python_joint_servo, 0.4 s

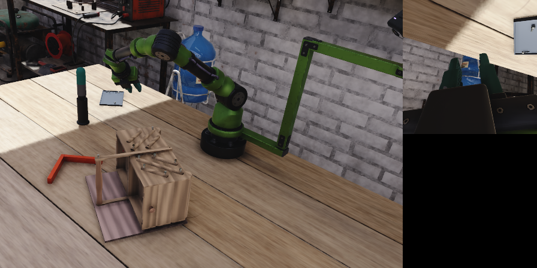R joints 18 53 -64 101 -12 63 -130, 63 -423 105, -64 -17 -75, 53 -81 -27, 29. Camera 1016 626 708, -71 -51 -49, -63 77 12
arm.servo_j([0.319, 0.917, -1.117, 1.755, -0.210, 1.096, -2.267])
arm.gripper.move(0.029)

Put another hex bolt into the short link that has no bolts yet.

arm.servo_j([0.218, 1.109, -1.156, 1.789, -0.171, 0.831, -2.003])
